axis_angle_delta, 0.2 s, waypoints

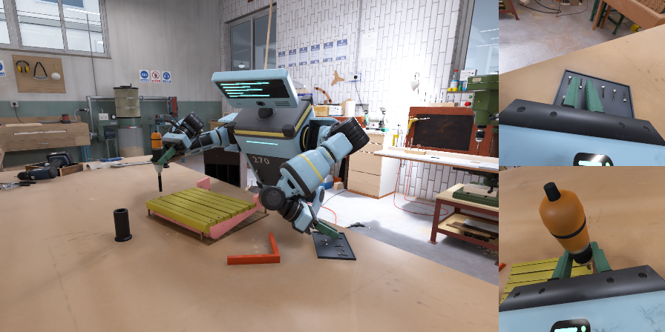R 657 -118 958, 83 0 -56, 0 -100 0, 35. L 486 456 783, -48 72 -50, 84 55 0, 13. Base. Camera 1240 719 1153, -78 -59 -22, -60 80 0

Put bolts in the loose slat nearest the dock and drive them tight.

right position: 0.0 0.0 0.1; rotation: 0.04 -1.00 0.08 0.1; gripper: 0.0
left position: 0.0 0.0 -0.4
